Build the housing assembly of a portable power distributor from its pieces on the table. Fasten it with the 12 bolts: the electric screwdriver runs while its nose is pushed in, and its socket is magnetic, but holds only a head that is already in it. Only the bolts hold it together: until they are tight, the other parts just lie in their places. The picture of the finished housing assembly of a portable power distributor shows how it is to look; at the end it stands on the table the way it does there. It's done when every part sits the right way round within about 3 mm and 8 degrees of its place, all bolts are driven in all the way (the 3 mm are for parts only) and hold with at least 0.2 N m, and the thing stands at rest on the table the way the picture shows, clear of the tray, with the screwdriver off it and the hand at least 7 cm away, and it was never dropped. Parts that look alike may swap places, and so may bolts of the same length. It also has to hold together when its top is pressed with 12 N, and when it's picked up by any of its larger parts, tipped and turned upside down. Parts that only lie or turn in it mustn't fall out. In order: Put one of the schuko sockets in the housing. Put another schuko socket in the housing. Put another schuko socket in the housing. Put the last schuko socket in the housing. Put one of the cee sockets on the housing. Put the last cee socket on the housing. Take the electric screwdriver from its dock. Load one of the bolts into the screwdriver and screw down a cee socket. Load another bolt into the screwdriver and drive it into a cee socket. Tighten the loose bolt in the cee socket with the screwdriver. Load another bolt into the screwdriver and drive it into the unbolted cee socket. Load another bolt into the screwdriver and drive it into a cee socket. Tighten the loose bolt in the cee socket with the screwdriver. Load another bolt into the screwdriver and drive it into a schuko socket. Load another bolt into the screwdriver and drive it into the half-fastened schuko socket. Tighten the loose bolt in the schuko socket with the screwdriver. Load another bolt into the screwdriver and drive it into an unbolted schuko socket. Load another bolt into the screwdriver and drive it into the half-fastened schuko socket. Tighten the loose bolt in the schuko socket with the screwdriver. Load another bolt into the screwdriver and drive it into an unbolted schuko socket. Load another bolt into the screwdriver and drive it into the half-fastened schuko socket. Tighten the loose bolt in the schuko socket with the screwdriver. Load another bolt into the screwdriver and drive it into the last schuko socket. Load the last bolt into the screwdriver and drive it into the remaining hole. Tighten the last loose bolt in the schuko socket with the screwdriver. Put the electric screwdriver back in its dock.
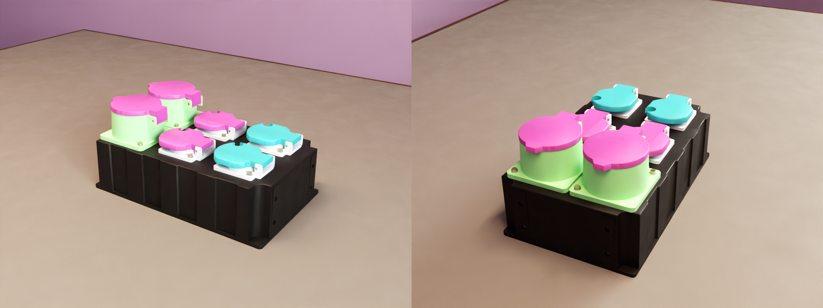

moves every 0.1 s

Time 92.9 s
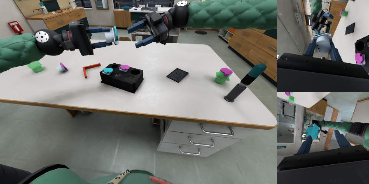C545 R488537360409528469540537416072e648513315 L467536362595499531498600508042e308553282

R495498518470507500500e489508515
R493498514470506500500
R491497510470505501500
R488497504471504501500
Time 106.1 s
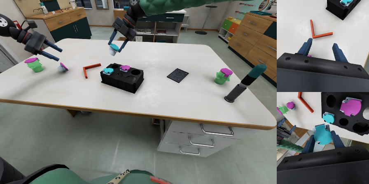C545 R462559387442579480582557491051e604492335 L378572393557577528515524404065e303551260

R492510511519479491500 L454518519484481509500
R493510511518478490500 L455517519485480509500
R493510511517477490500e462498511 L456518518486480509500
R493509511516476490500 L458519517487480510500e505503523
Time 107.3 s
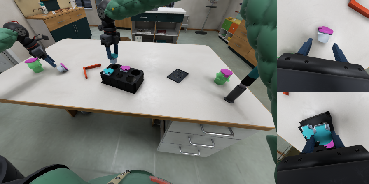C545 R457578398498600498546503589051e569489342 L350595406523596518562500422065e307556274

R503511499502492495500e485509505
R502506499501496498500 Le502498506
Re493513504
L501496500e502498506
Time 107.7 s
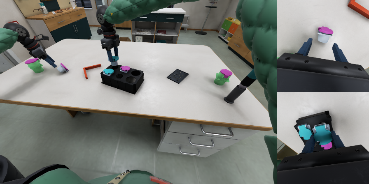C545 R458581398501600499541500591051e566489343 L350595406523596518562500422065e307556275

Re494510503
R500496499 Le502497506
Re494512503
Le502497506
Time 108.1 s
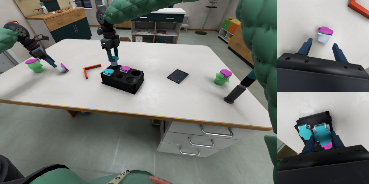C545 R458581398501600499541500591051e566489343 L350595407523596518562500422065e307556275

Re494511503
Le501497506
Re494512503
Le502497506
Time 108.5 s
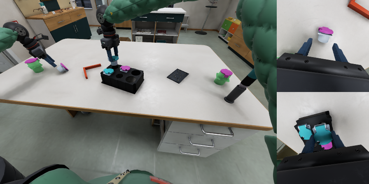C545 R458581398501600499541500591051e566490342 L350595407523596519562500422065e307556274

Re494510504
Le502498506
Re494511503
Le502498506
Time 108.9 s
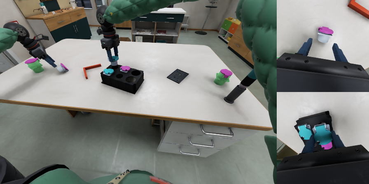C545 R458581398501600499541500591051e566490343 L350595407523596518562500422065e307556274

Re494510503
Le502497506
Re494511503
Le502498506
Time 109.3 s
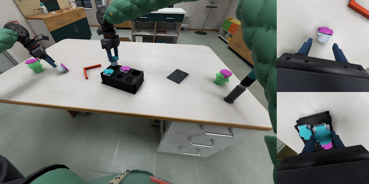C545 R458581398501600499541500591051e566489343 L350595407523596518562500422065e307556275

Re494512503
Le502497506
Re494512503
Le502497506
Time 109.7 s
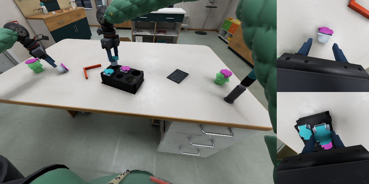C545 R458581398501600499541500591051e566489343 L350595407523596518562500422065e307556275

Re494511503
Le502497506
Re494512503
Le502496506
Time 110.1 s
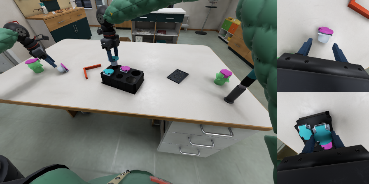C545 R458581398501600499541500591051e566489343 L350595407523596518562500422065e307556275

Re494512503
Le501497506
Re494511503
Le502497506
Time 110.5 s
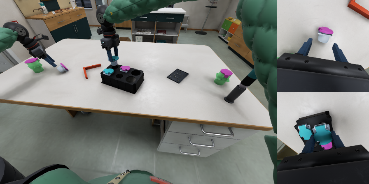C545 R458581398501600499541500591051e566489342 L350595407523596518562500422065e307556274

Re494510504
Le502498506
Re494511503
Le502499506
